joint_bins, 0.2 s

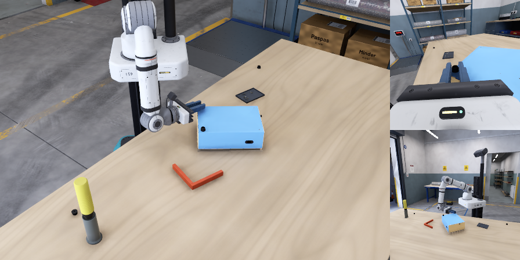R joints -7 63 109 65 89 9, 406 248 112, -53 85 -8, 85 53 -1, 17. Torso joints 532. Base. Camera 1716 123 978, -80 6 -60, 8 100 0

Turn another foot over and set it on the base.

128 129 127 128 128 127 24 128 128 128 128
